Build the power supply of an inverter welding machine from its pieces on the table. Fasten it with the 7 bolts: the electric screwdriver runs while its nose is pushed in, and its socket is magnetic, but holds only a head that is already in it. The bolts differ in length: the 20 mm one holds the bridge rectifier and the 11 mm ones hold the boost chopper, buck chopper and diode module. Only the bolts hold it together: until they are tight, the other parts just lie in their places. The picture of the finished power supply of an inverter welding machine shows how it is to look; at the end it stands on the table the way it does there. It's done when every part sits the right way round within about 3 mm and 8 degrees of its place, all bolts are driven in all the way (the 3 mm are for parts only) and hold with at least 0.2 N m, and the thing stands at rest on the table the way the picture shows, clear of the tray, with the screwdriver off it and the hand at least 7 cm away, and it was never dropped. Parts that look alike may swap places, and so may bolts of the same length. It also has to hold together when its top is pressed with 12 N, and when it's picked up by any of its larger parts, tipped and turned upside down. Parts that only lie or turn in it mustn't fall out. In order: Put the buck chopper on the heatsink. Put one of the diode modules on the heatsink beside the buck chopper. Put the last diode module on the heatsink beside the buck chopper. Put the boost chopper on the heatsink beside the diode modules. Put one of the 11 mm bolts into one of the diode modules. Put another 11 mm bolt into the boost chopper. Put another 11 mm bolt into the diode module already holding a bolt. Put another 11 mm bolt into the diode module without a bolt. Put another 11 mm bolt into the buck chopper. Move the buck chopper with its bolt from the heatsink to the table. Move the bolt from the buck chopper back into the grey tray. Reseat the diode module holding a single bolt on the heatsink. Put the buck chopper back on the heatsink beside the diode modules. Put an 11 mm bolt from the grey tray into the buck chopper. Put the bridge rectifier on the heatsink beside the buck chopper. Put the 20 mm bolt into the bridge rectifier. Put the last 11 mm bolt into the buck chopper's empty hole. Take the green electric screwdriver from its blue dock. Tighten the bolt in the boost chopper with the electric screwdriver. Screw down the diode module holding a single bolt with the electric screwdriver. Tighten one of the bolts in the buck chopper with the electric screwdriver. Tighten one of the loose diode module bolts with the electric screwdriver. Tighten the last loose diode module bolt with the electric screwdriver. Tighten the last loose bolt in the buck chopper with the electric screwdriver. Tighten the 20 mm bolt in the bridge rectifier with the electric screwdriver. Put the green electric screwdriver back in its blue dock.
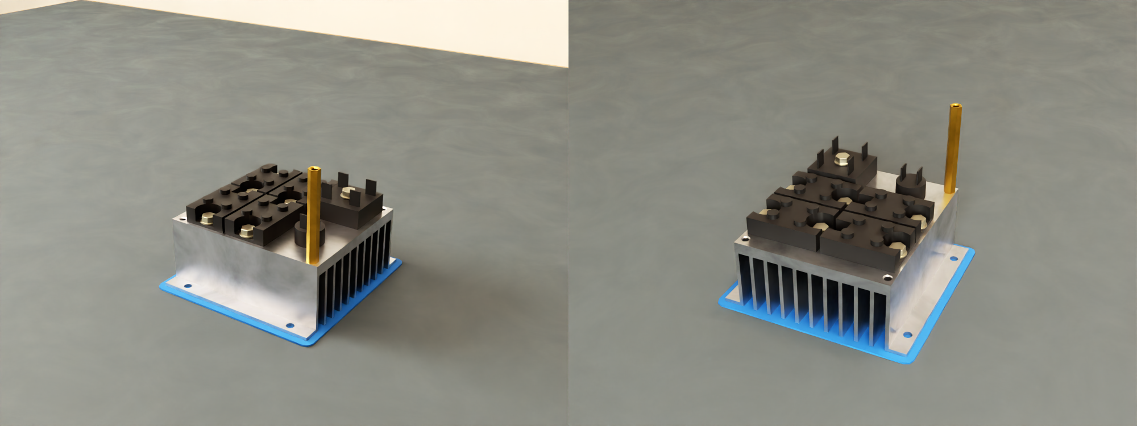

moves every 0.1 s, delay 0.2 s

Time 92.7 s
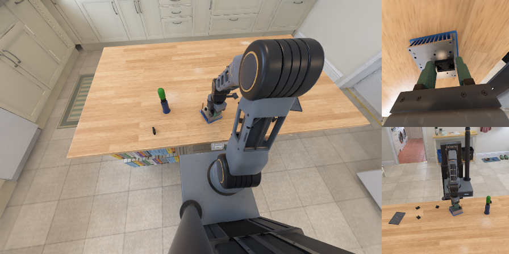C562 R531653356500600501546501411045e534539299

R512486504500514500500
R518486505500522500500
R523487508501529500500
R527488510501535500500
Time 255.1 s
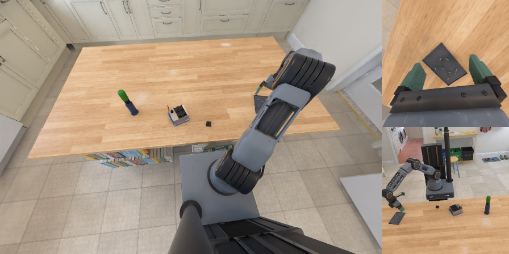C562 R602640371480595477423499563094e568559318

R507512493505479498460
R509515491506474498460
R510516491506471498460
R509517492505472498460
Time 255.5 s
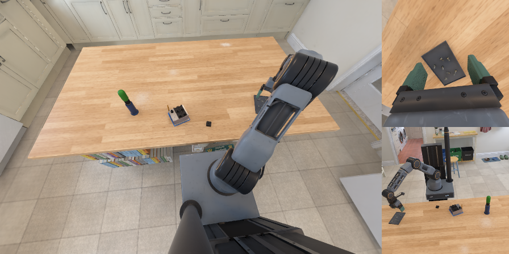C562 R604644369486597479411497545084e568558317

R508517493504476498500
R506514495503481498500
R504511497502487499500
R501508498501494500500
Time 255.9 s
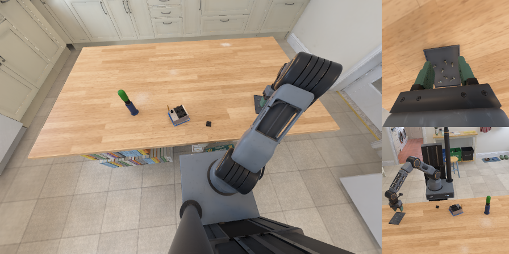C562 R608651366497598483400498507048e568557316

R501506499500498500500
hold
hold
hold
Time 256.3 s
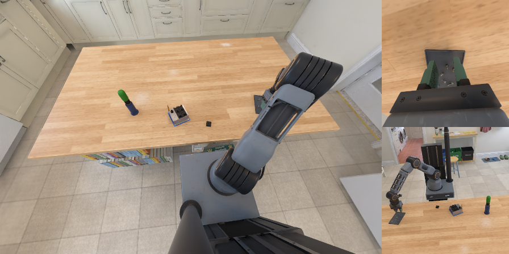C562 R609655365500599485400499495035e569557316

hold
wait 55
R500502500
R500505499500499500478
R500508499
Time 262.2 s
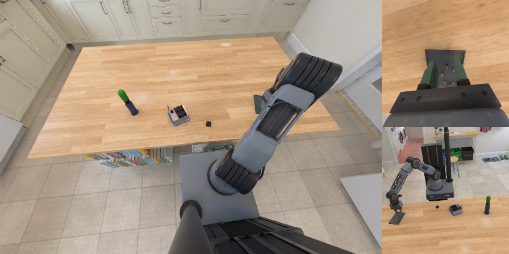C562 R609655365500599485400499495035e569558316

R500510500501498499500
R500510500
R500510500500499500500
R500508500
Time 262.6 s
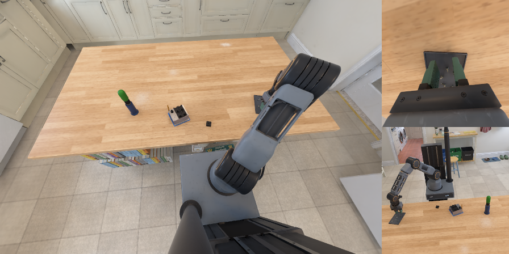C562 R610659365501599485400500493027e569559317

R500506500
R500503500
R500503500
hold
